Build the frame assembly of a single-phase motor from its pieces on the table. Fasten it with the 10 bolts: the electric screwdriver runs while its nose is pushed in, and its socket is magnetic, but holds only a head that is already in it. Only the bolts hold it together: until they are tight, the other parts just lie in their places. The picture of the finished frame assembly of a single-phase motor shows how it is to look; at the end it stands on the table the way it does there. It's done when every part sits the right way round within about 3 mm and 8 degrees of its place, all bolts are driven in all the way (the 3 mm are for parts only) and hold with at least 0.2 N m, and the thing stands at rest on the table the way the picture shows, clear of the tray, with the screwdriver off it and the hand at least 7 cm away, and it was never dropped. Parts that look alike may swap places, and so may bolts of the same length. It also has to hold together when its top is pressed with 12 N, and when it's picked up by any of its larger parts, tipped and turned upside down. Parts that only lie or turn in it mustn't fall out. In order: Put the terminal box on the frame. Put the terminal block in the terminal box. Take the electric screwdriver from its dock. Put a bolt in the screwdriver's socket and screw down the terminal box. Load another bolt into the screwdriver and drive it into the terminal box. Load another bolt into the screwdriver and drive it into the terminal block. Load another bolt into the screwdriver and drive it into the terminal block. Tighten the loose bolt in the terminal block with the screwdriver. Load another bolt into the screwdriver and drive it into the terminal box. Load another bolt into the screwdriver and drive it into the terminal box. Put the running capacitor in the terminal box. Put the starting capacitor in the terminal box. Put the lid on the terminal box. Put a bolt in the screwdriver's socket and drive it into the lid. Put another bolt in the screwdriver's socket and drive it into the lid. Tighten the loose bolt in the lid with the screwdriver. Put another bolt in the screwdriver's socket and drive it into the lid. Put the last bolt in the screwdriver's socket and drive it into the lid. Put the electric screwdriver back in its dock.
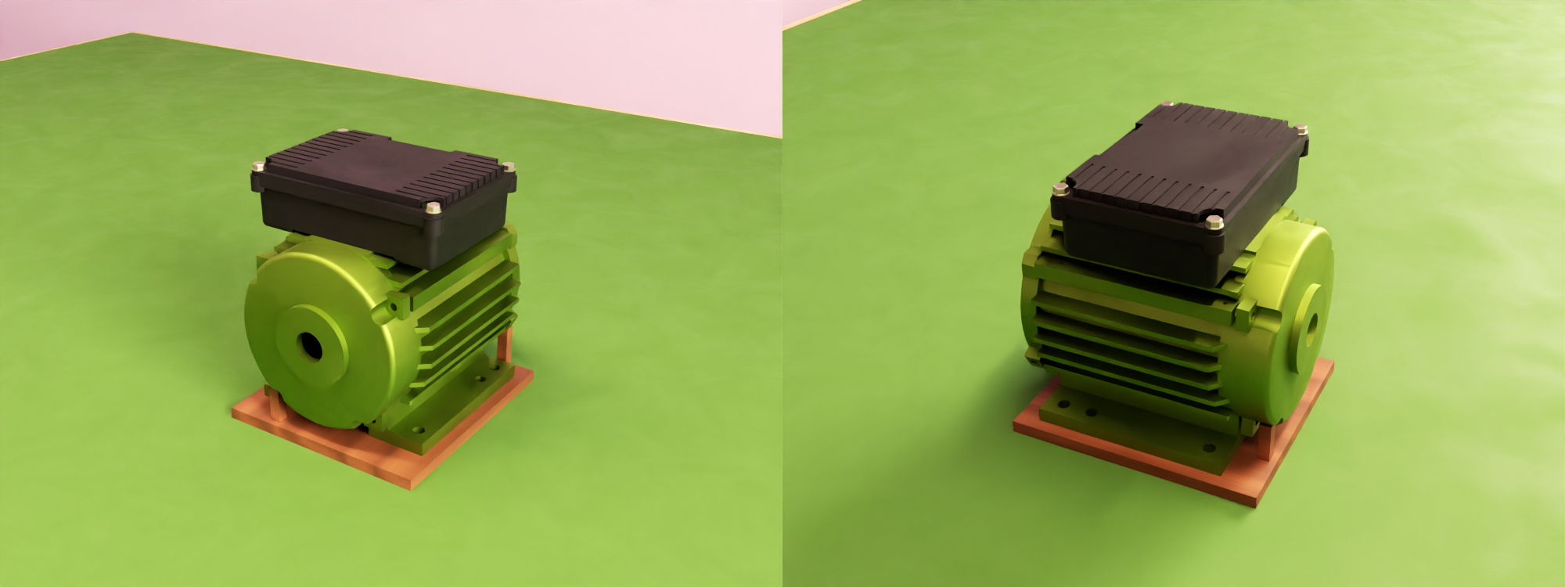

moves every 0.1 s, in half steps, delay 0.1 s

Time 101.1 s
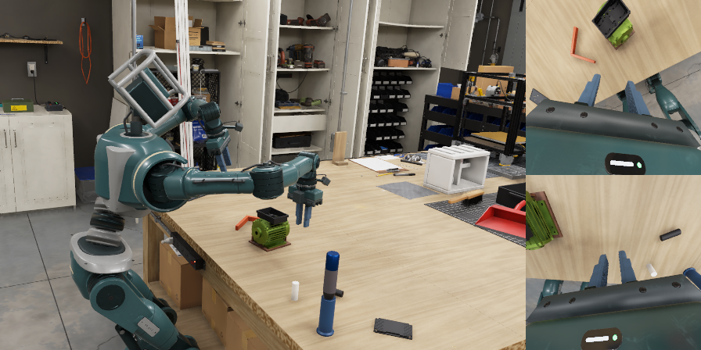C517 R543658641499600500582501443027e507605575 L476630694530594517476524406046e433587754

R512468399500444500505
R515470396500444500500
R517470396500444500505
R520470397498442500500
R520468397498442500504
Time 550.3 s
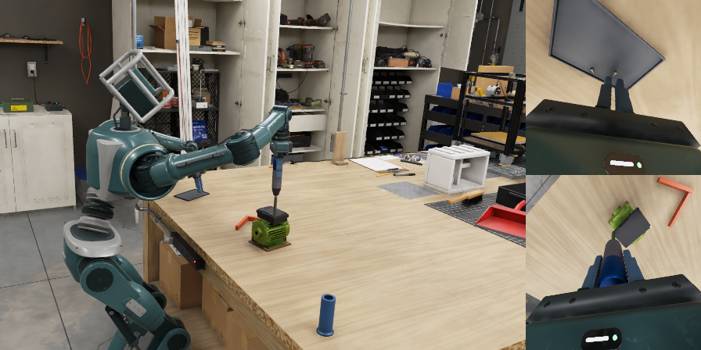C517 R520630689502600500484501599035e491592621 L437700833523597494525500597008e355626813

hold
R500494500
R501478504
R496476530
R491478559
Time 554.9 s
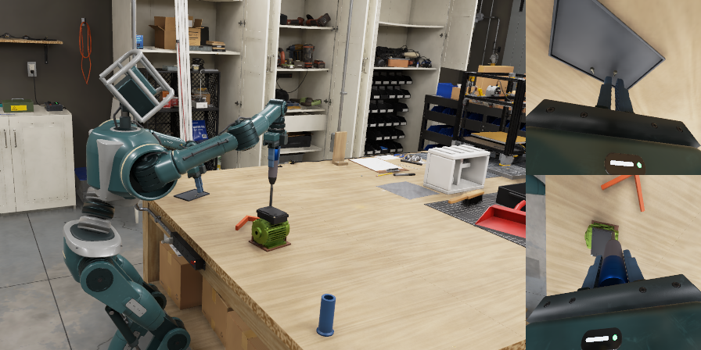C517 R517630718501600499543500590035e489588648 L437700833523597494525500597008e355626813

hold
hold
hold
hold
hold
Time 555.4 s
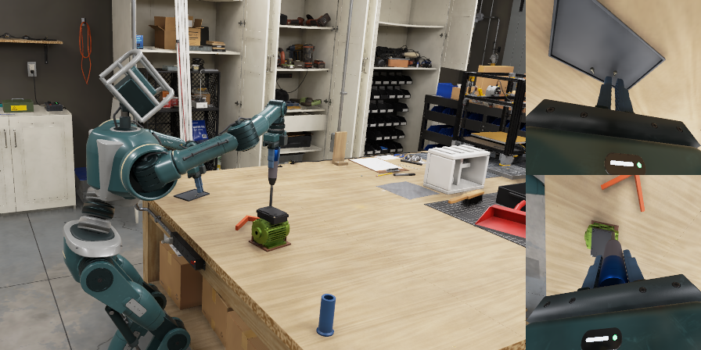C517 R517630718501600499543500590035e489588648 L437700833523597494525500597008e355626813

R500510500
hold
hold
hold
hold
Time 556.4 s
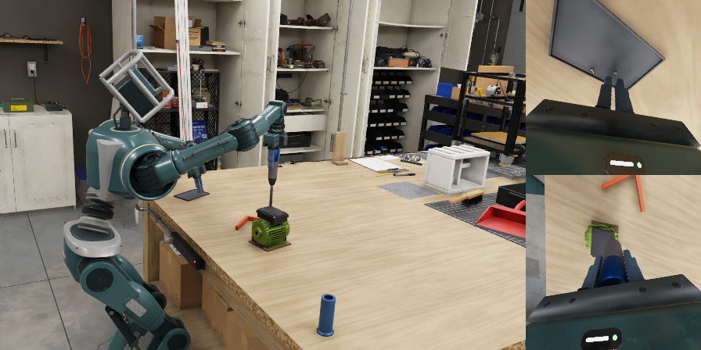C517 R517630718501600499543500590035e490588648 L437700833523597494525500597008e355626813

hold
hold
hold
R500510500
hold
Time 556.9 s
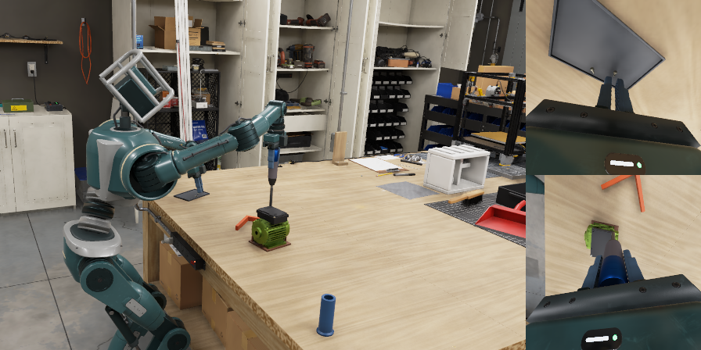C517 R517630718501600499543500590035e490588648 L437700833523597494525500597008e355626813

hold
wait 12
R500508498 L500502500
R500504500 L500504498
R500500500 L500508498500502500500
R500498500 L500510500
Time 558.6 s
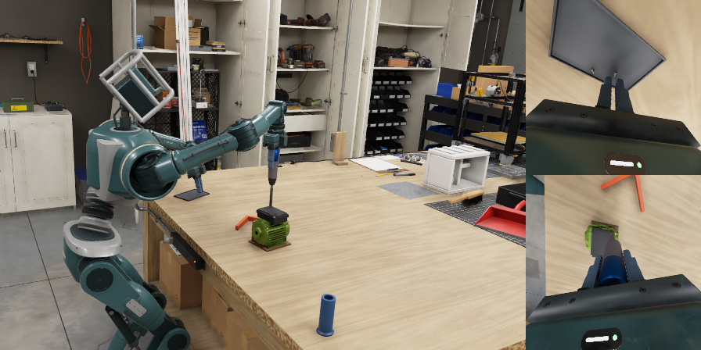C517 R517630718501600500543500590035e490588648 L437701833523597494526500597008e355626813

R500498500 L500510500
R500494500 L500508500
R500492498 L500508500
R500498500 L500500500
hold
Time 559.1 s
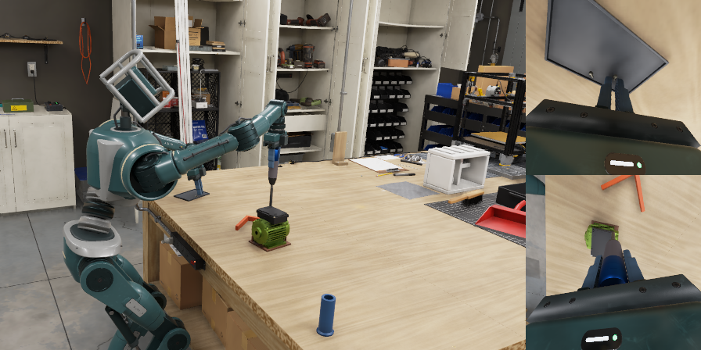C517 R517630718501600499543500590035e490588648 L437702833523597494526500597008e355627813

hold
hold
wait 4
L500502500
L500506500
L500506500
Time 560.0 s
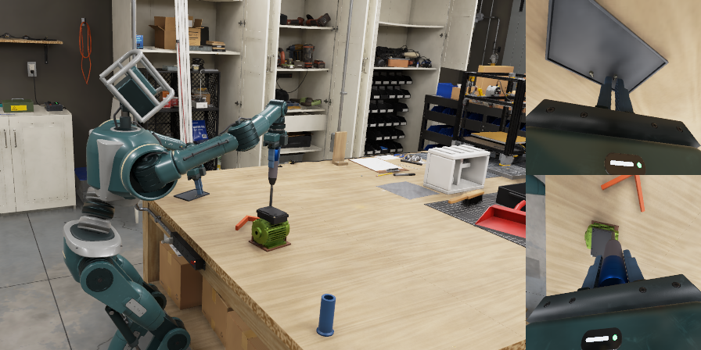C517 R517630718501600499543500590035e489588649 L437703833523597494526500597008e356627813

L500506500
L500500500
hold
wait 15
R500494500 L500500500500500500492
R500480500
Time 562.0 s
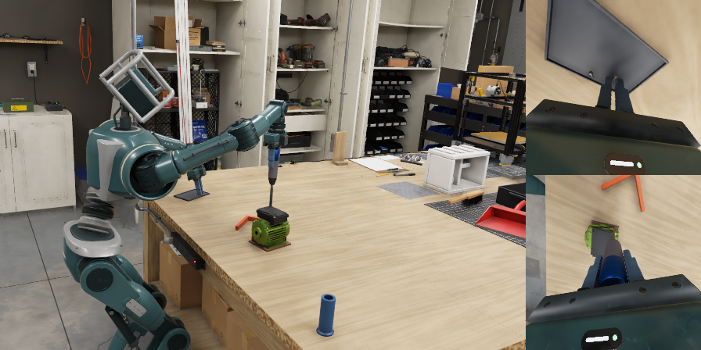C517 R517630718501600499543500590035e489588649 L437703833523597494526500597008e356627813

R498462502500498500500
R492446508500492498500
R480450521500480500500
R460464540500458500500
R444480552500442500500 L500494500
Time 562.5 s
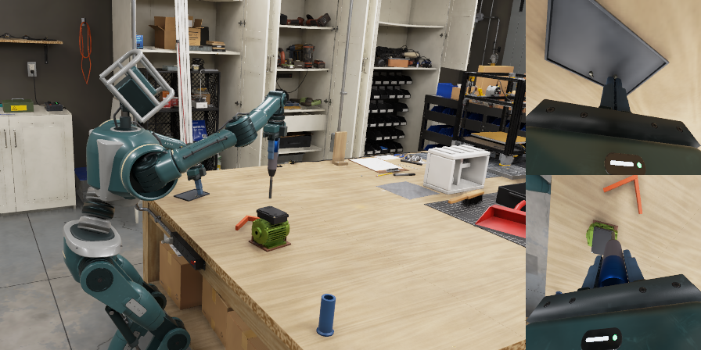C517 R513619723501600499528500596035e486584654 L437703833523597494526500597002e356627813

R442490552500440500500 L500478500
R450492544500450500500 L502460498500502500500
R465494528500464500500 L503450493500506502500
R477494517500478500500 L508450488501514506500
R486496511500486500500 L515460474504530509500
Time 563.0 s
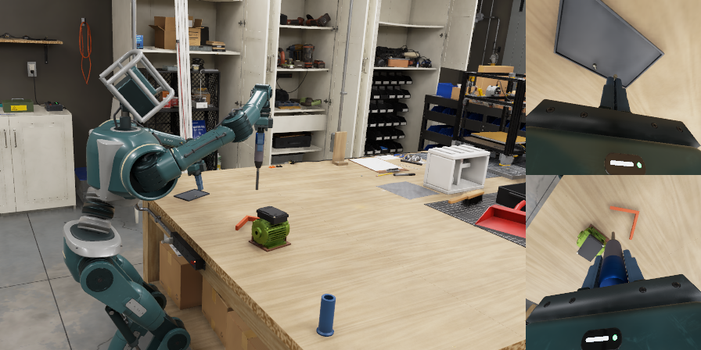C517 R502618732501600499489501599035e483584662 L437694832521597493529500596002e355624813

R494496508500492500500 L522472460505546515500
R497496503 L527480447510562518500
L533484439515572519500
L536488441519574518500
L536488443520574516500e565486496
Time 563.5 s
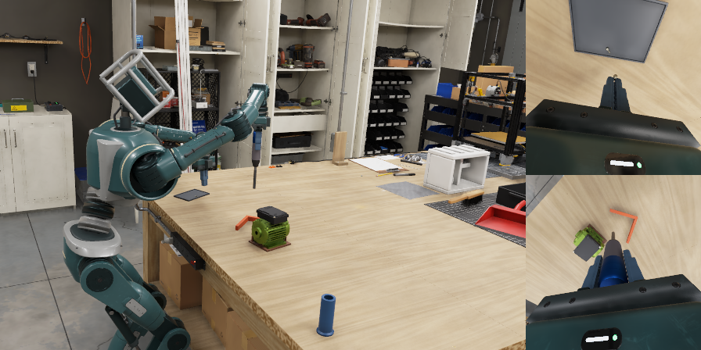C517 R500617734501600499484501599035e483584663 L445687819502600498578500563002e369623814

L536488443522574514500
L538488442523574509500
L539492444524572505500
L539490446525572503500
L543488445526574498500
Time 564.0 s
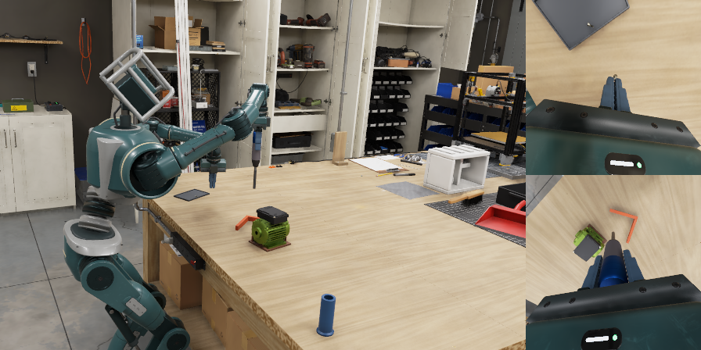C517 R500617734501600499484501599035e483583663 L456684804500598521600500500002e383620812

L544488443524574497500e535486490
Re496502501 L547488444523574493500
L551488443522576489500e523490493
L548488440521574485500
L551482435518574481500
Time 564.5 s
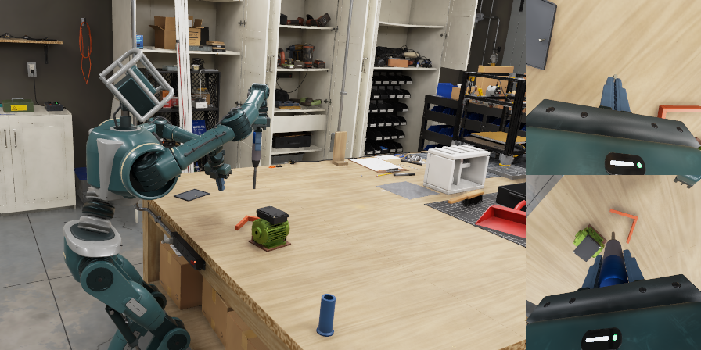C517 R500617734501600499484501599035e483583663 L468681790524591533580501441002e391618809

L548486432516574480500
L550484431512574479500
R500498500 L548484432509572477500e494500501
L546486430506574474500
L545486428502576473500
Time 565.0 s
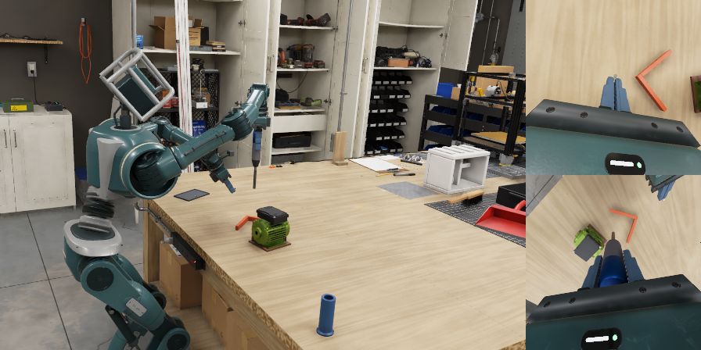C517 R500617733501600499484501599035e483584663 L483676769562578511517501401002e391619809

L544484431498574474500e494502501
L543486427494574475500
L539488428493572477500
L528488442492556481500e524472490
Re498502500 L521486458493542485500
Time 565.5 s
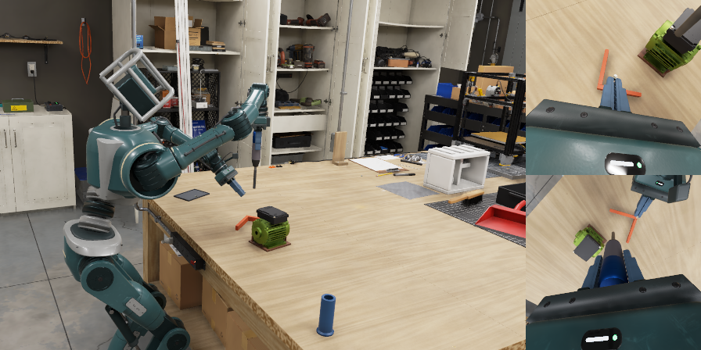C517 R500617734501600499484501599035e484582662 L493673750569563465454500411002e393616808

L519488465493536489500e519508492
Re492508502 L520492463492536490500e513562495
L521486456489544488500e516598488
L520490450489550488500e525612476
L517486457489544488500
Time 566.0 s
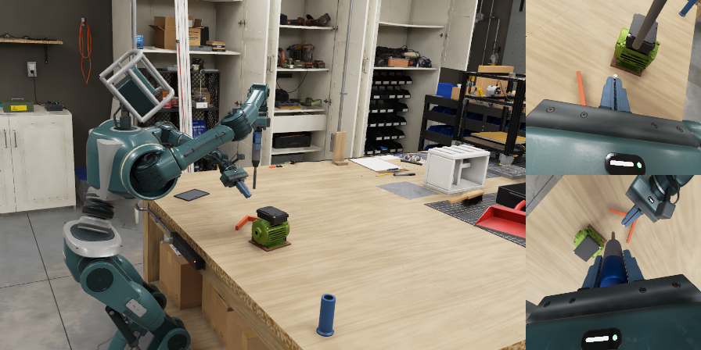C517 R500617734501600499484501599035e483583663 L498669738555552435424500435002e399632805

L512492464490534490500
L508494474492524494500
L505496485495514497500
L503496493500506498500
hold
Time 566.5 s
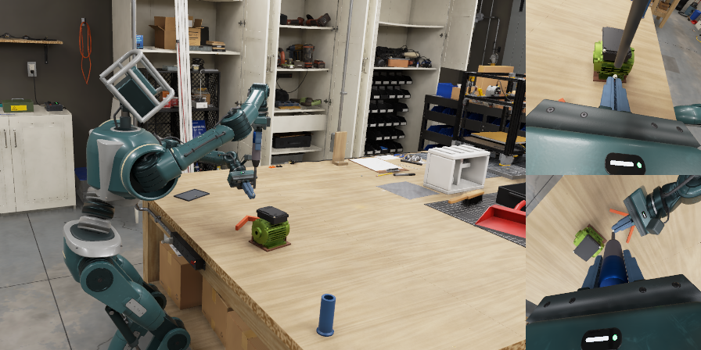C517 R500617734501600499484501599035e483583663 L500668732544545422413500451002e405640800

hold
hold
hold
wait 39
R500502498
R497512497
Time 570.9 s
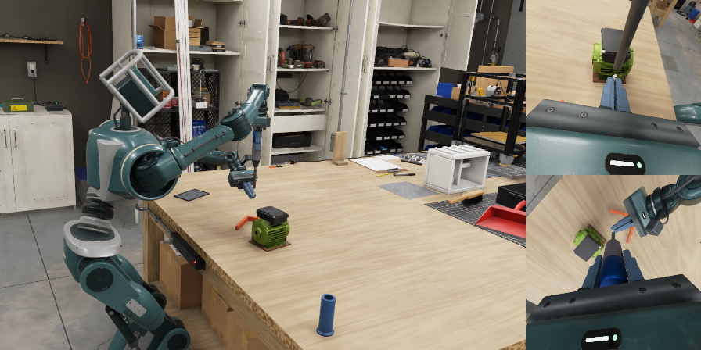C517 R500617734501600499484501599035e483583663 L500667732544546423413501451002e405640800

R497518497
R499516496
R500510498
R500506498
R500506498500526500500
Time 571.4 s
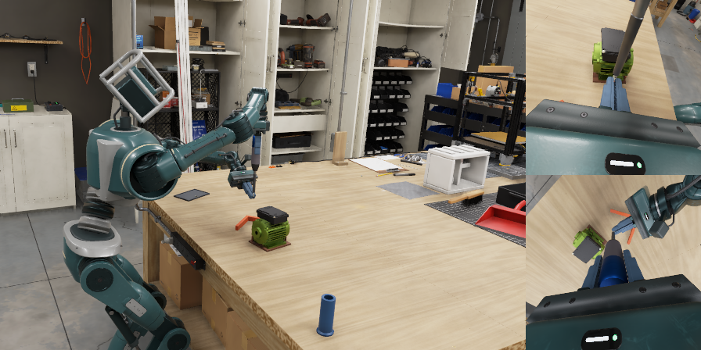C517 R500622733501600499484501599035e484585661 L500667732544546423413501451002e405640800

R500504500500572500500
R500502500502590500500
R498500500502572500500
R500498500500518500500 L500498500500502500500
R500498500500446500500
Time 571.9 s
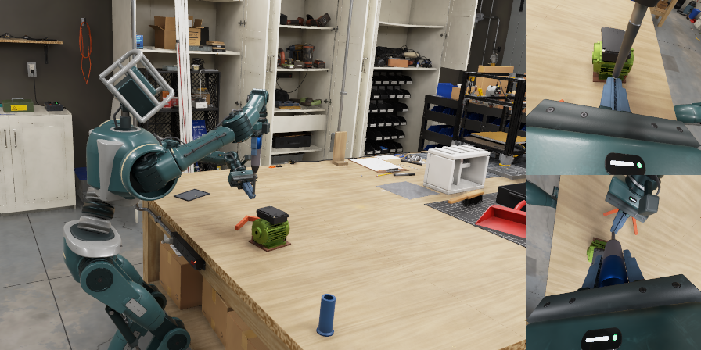C517 R500622733501600500529500596035e484584660 L500667732543546422412500452002e405640800

R500500500500398500500e504508501 L500498500
R500500500500384500500
R500498500500382500500
R500500500500384500500
hold
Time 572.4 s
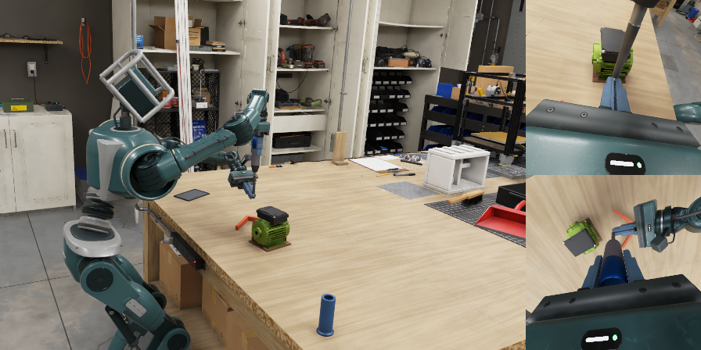C517 R500623733501600501439500579035e486587661 L500667732543546422412500452002e405640799

R500498500500526500500
R500496500500594500500e491484498
R500496500498616498500
R500496498500618498500
R500496498500616498500 L498500500
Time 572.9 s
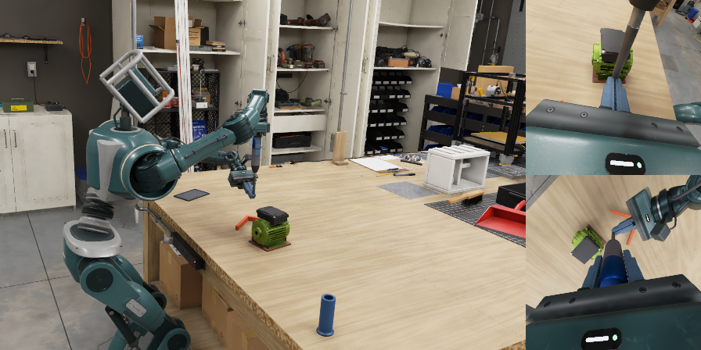C517 R500623733501600500503500600035e485585660 L500667732543546422412501452002e405640799

R500496498500592500500
R498496500500546500500
R498496500500512498500
hold
hold
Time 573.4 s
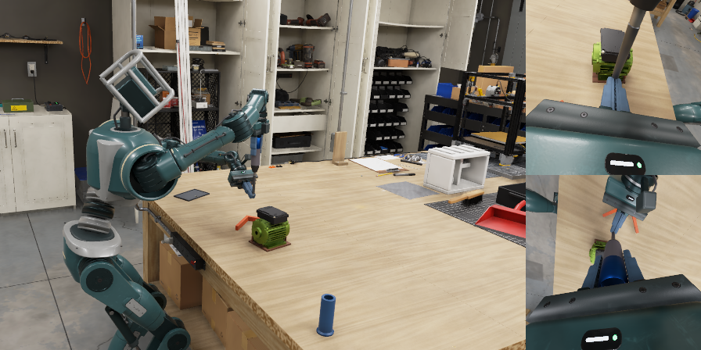C517 R500622733501600499543500590035e484584660 L500667732543546422412501452001e405640800

hold
hold
hold
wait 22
L500502500500500500514
L500502500500500500508
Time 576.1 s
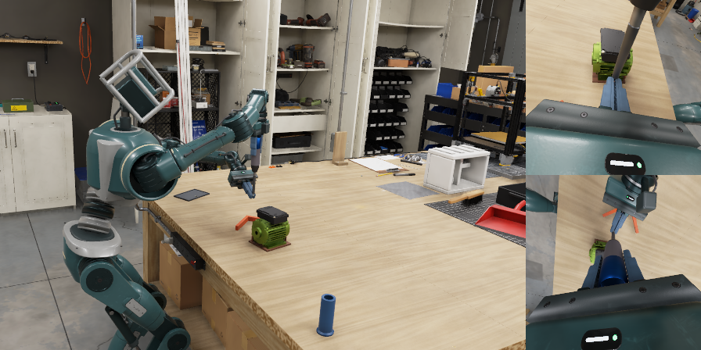C517 R500623733501600499543500590035e484584660 L500667732543546422412500452002e405640800

hold
hold
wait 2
R500490498 L495500507
R501478496500496500500 L487502523
R503474487500480500500 L477506542502492502500
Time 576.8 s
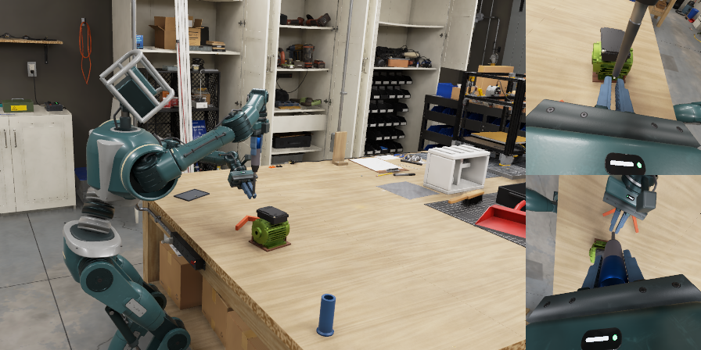C517 R500620732501600499542500591035e484583660 L499668734543546422412500452009e403640800

R504484470500456500500e507492470 L470508556508478506500
R507494457500442500500 L470510558515464511500
R508496453500440502500 L473512553518454514500
R508498455500442502500 L476514548518450516500e465416526
R507498459500444500500 L476512547514448517500
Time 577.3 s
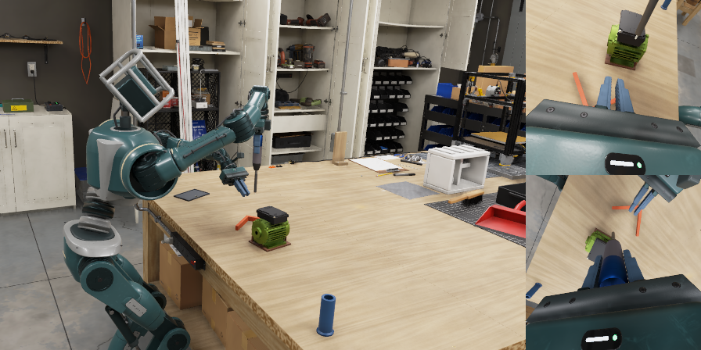C517 R502619722501600500495500600035e487583650 L492671748560560447433501426009e391627809

R506498464500446500500 L475510545513450520500e481446508
R506498462500444500500e507508466 L474512547511448522500e483488506
R508498455498436500500 L470514556510440524500
R508496453500434500500 L465512561508432527500
R505512460500448500500 L459518565505430532500
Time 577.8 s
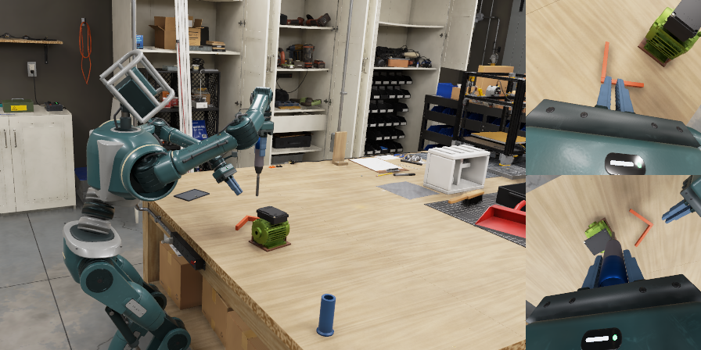C517 R503619712501600500448500585035e490586640 L485674761564574482473500404009e386620811

R504518474500466500500 L459516563501428533500
R502524489498482500500 L456516561497430533500
R502526498 L456514559495430532500e515484495
R500522500500500500500e503506493 L453512556489430531500
R498512498 L450510550484430530500
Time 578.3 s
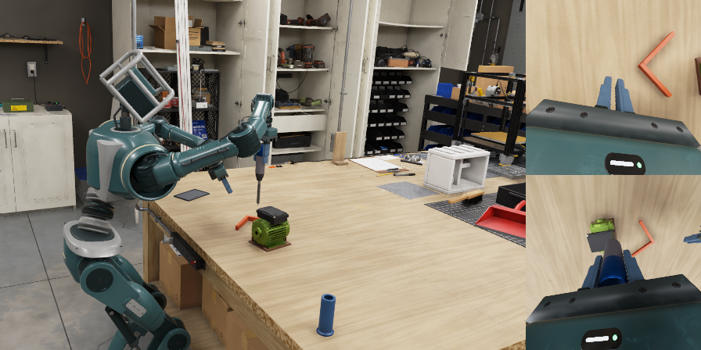C517 R504625707501600500430501571035e491590636 L472679780536592517543500410009e389617810

R498502498 L447510549482430529500
L449514548479432525500
L453510546476430522500
L454510543473430518500
L456510541473432514500
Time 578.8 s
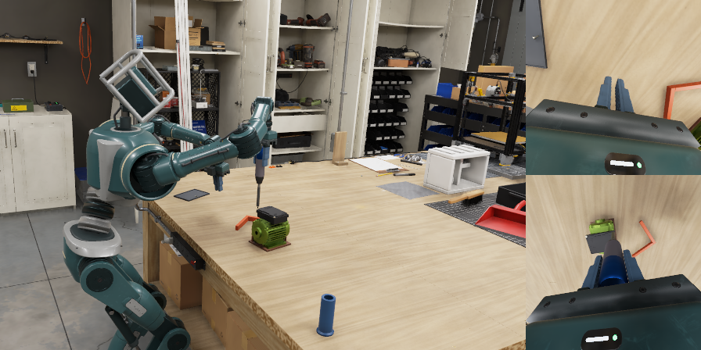C517 R504626707501600500430500572035e492590635 L460682792507599512586500449009e385618811

L458510540470432511500
L462510539469432507500
L464510541467432501500
L467510542469432497500
L469508544470430494500
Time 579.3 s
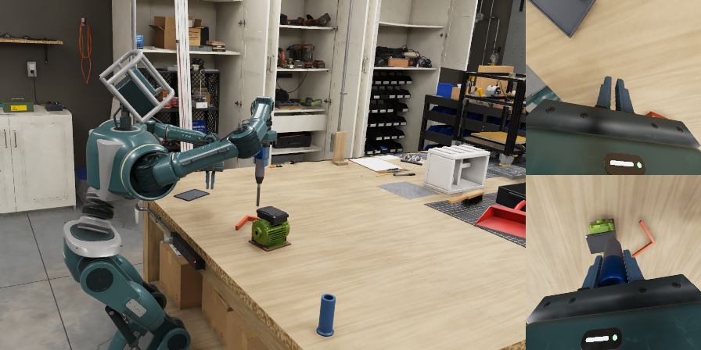C517 R504626707501600500430500572035e491590635 L448685803503598481599500517009e371622814

L471508543471430490500
L471508543472432486500
L470506548473432481500
L470506548475432479500
L472508549480434476500
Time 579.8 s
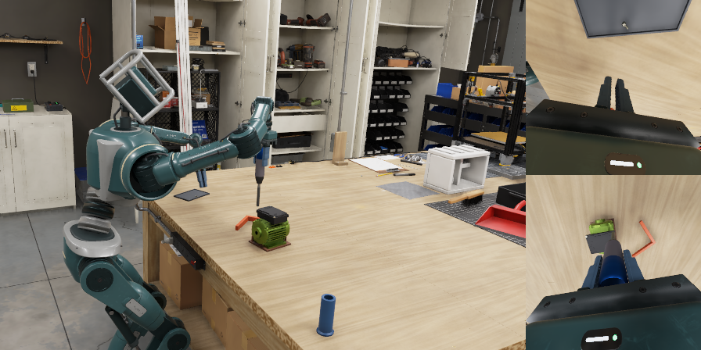C517 R504626707501600500430500572035e491590635 L440687815534588468568500573009e350624812

L474516547485440477500
L480532537490454482500
L487546523493470487500
L494546512497486495500
L499536504500496498500
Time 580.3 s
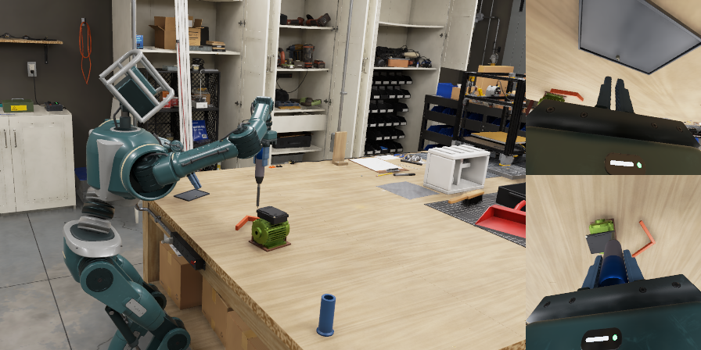C517 R504626707501600500430500572035e491590635 L436696824556579477537501593009e339624810

L502524500
L500514500
hold
hold
hold
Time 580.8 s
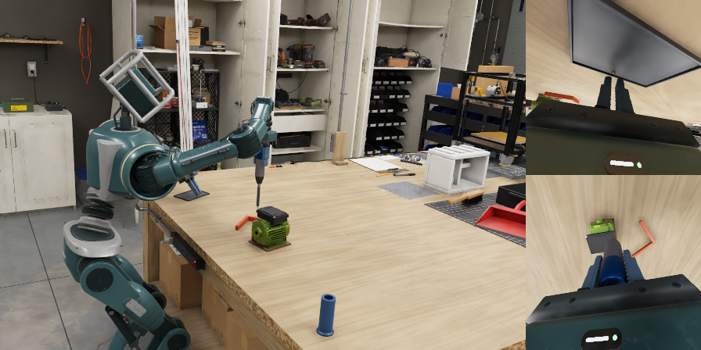C517 R504626707501600500430500572035e491590635 L436699824557579477537500593009e340625810

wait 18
R500500500
R500504502 L500500498500504500500
R500508502 L500500498500506500500
R500508500 L500500500500508500500
R500506500 L500500500500508500500
R500502500 L500500498500508500500
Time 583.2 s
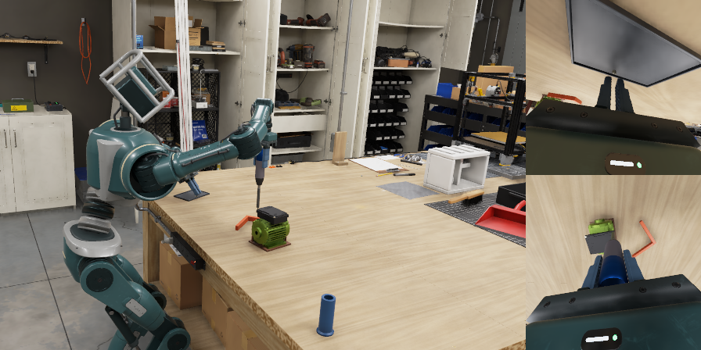C517 R504628707501600500430500572035e492591635 L436699823555579474542500591009e341626810

L500500498500508500500
L500500500500508500500
L500500500500508500500
L500500498500508500500
L500500498500508500500
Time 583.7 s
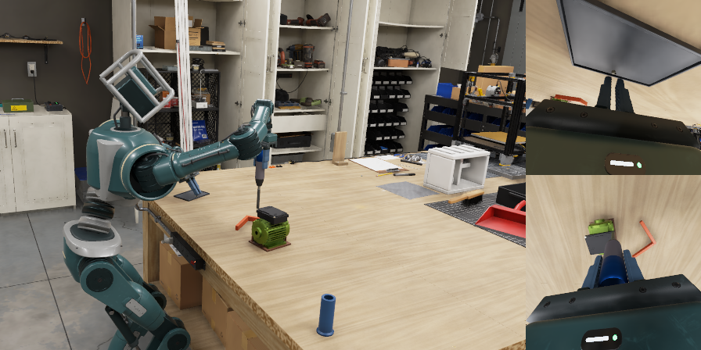C517 R504628707501600500430500572035e492591635 L436699823553579470548500588009e343626811

L500500500500506500500
L500500500500506500500e507494503
L500500498500508500500
L500500498500508500500
L498502498500508500500
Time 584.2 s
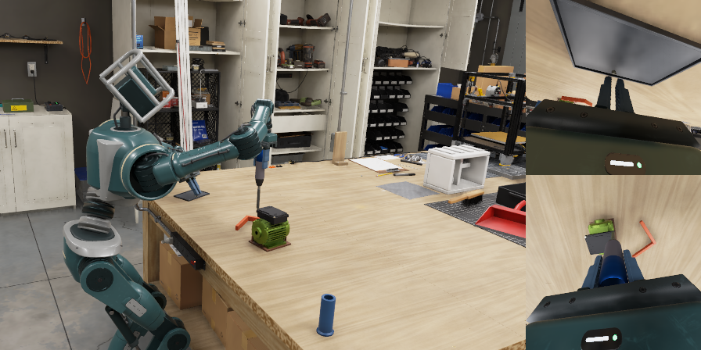C517 R504628707501600500430500572035e492591635 L436699823551579467554500584009e345626811

L498500500500508500500
L500500500500508500500
L500500498500508500500
L500500498500508500500
L500500498500506500500
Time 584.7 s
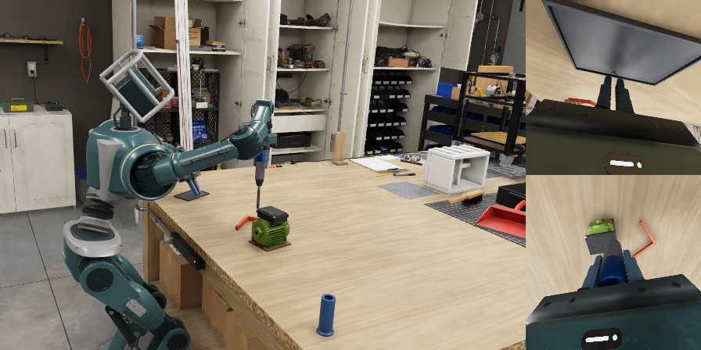C517 R504628707501600500430500572035e492591635 L436700822549579463560500580009e346627812

L500502500500506500500
L500506500
L500508502
L498510502
L498510500
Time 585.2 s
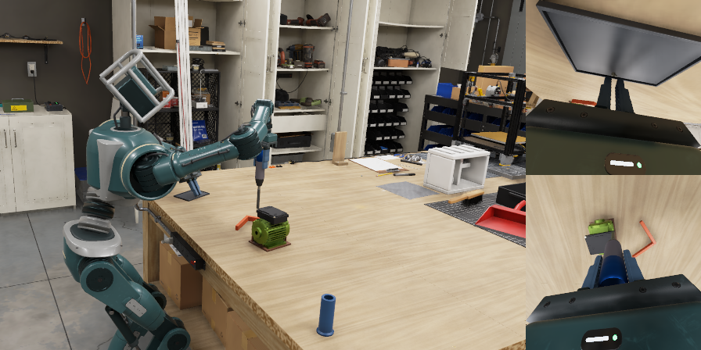C517 R504628707501600500430500572035e492591635 L436701823547579461563501578009e348627812

L500508498
L500506498
L500500500
hold
hold
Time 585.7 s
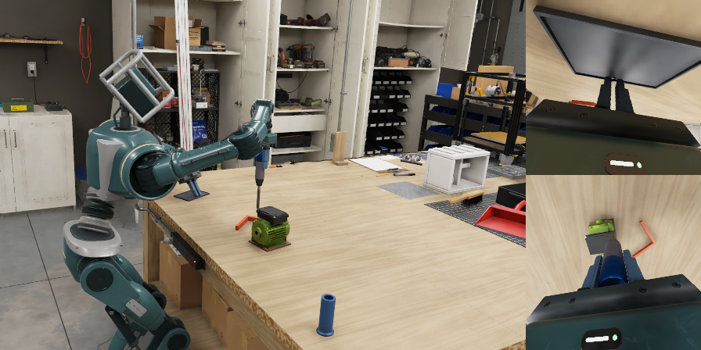C517 R504628707501600500430500572035e492591635 L436702823547579461563501578009e348627812

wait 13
R500502500
hold
hold
hold
R498502500
hold
R500502500
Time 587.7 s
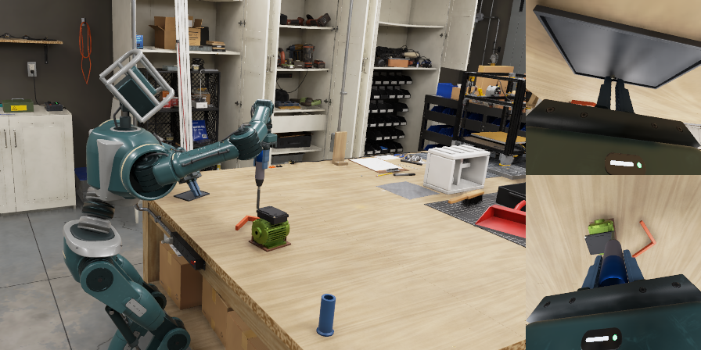C517 R504629707502600500430501572035e492591635 L436702823547579461563500578009e348627812

hold
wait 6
L500500500500500500491
hold
hold
hold
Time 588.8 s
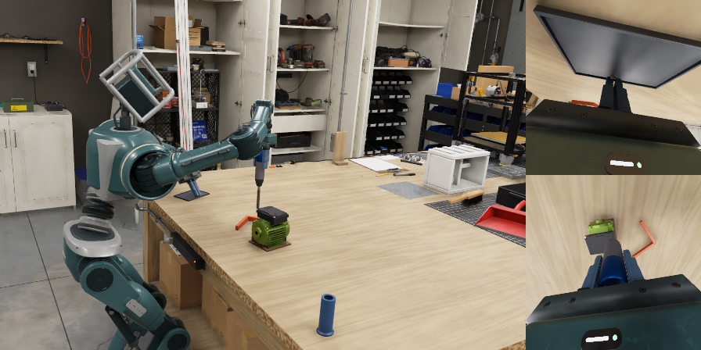C517 R504629707501600500430501572035e492591635 L436702823547579461563500578000e348627812

R502506500
R502512502
R502512502
hold
hold
